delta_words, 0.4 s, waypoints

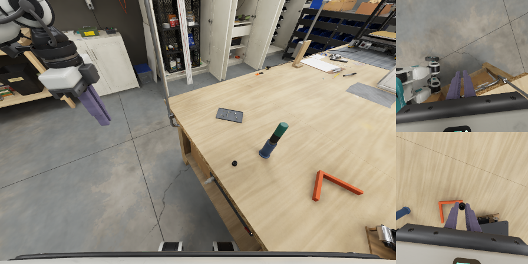R 606 335 181, 0 100 0, 65 0 -76, 20. L -290 280 304, -1 100 -1, -19 1 98, 10. Base. Head 0 48. Camera 512, 0 74 67, 100 0 0

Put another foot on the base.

R right 21 near 43 cw 4 close 20 L right 32 away 19 cw 4 open 1 B499500432
